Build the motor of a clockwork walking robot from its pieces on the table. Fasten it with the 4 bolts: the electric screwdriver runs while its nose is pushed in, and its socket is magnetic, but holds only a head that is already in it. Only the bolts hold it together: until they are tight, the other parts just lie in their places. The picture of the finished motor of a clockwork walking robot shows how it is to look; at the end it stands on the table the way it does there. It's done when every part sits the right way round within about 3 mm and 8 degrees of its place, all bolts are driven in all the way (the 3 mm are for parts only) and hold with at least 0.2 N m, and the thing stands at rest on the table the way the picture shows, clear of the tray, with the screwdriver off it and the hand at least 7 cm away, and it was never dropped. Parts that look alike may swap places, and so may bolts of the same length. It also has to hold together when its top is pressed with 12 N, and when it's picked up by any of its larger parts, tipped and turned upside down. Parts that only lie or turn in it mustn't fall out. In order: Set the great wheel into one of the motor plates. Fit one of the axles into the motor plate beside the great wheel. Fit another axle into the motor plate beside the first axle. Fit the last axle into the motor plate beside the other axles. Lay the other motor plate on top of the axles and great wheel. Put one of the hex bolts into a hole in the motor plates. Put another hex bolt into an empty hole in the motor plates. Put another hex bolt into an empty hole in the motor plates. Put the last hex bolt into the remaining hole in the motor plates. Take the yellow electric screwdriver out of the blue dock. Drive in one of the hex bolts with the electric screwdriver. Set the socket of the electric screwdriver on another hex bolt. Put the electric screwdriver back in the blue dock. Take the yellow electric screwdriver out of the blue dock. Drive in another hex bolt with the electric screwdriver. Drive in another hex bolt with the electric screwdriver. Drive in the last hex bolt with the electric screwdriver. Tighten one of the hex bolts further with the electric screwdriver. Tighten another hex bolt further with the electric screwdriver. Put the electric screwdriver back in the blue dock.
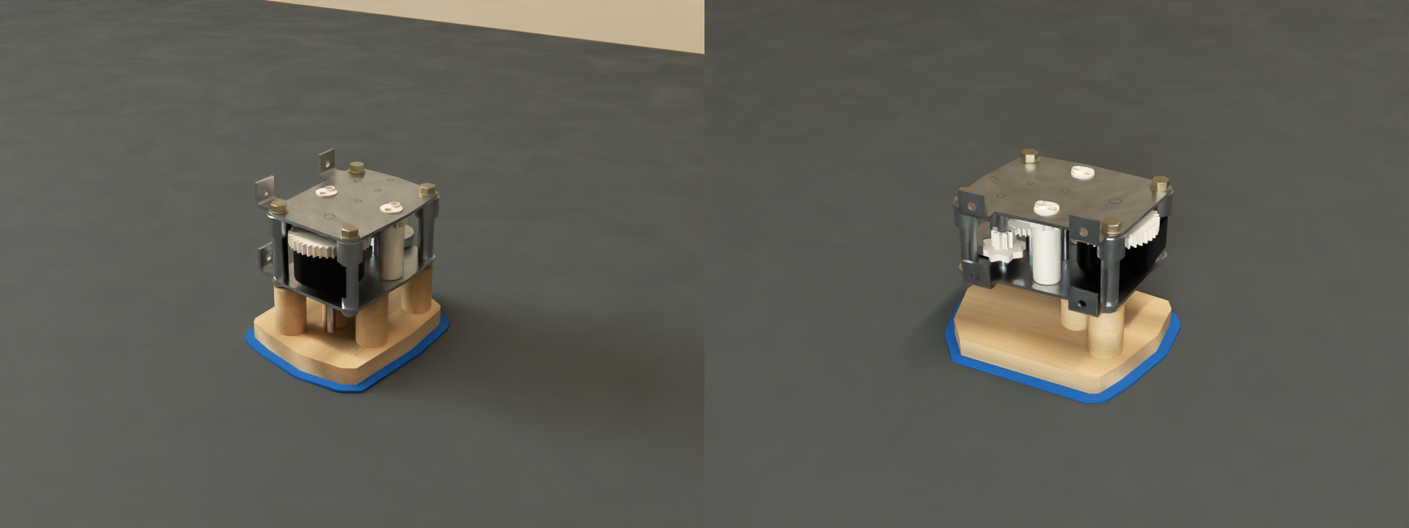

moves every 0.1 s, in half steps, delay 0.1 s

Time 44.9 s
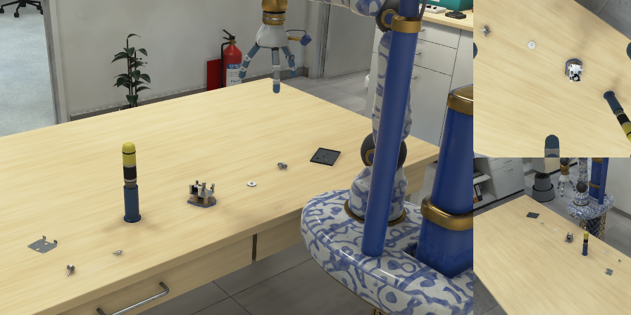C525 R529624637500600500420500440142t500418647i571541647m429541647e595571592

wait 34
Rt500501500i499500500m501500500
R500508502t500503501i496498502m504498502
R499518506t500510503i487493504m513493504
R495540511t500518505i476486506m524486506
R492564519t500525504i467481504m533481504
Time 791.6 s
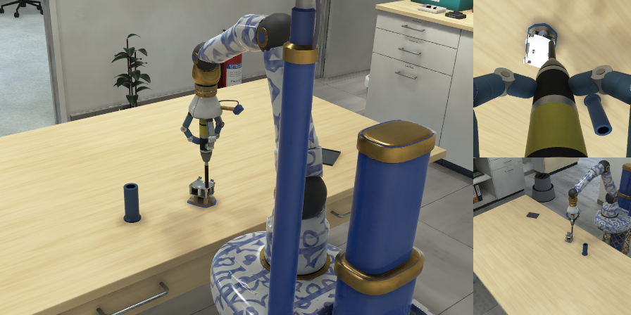C525 R485670627499600501434500425029t500477632i523511632m484508632e527577563

hold
hold
hold
hold
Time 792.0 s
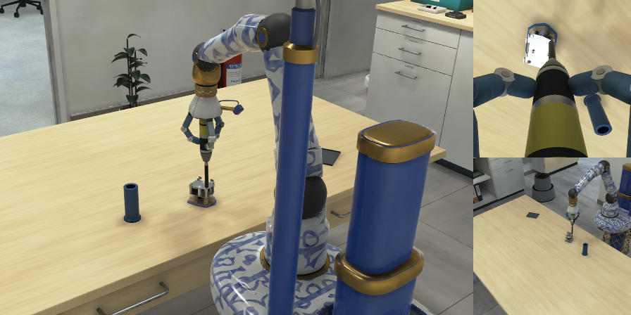C525 R485670627499600500434499425029t500477632i523511632m484508632e527577563

hold
hold
hold
hold
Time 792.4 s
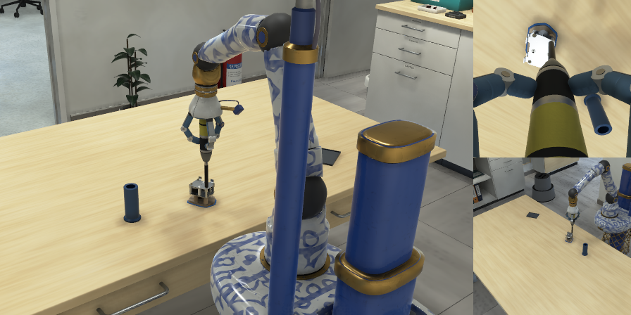C525 R485670627498600501434499425029t500477632i523511632m483508632e527577563

R497500497
Ri481488485
R497502497
hold
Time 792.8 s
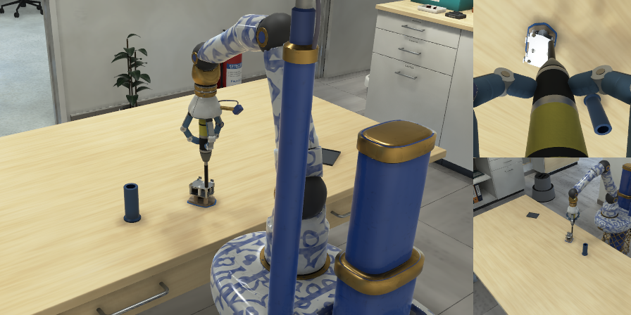C525 R485670627499600501434500425029t500476632i523511632m484508632e527577563

Rm517490486
hold
hold
hold
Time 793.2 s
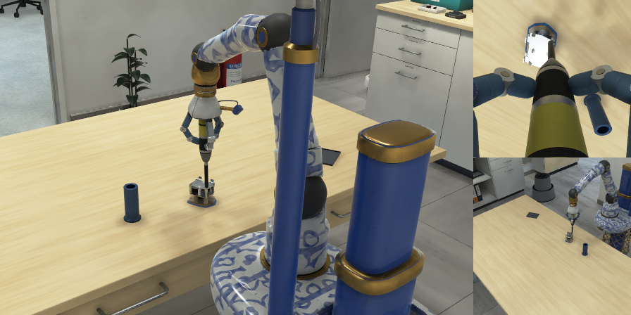C525 R485670627499600501434500425029t500476632i523511632m484507632e527577563

hold
hold
hold
hold
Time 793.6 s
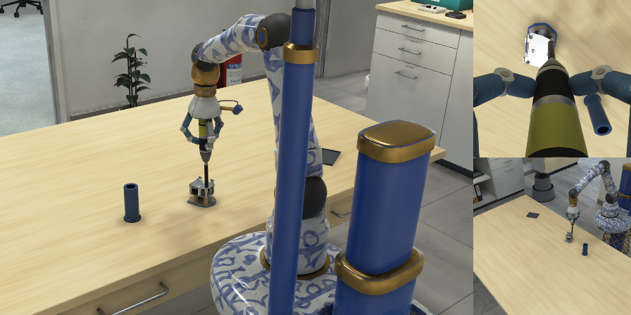C525 R485670627499600501434500425029t500476632i523511632m484507632e527577563

hold
hold
hold
hold
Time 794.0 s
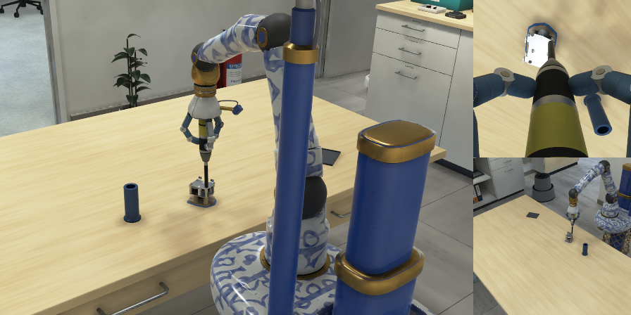C525 R485670626499600501434500425029t500476632i523511632m483507632e527577563

hold
hold
hold
hold
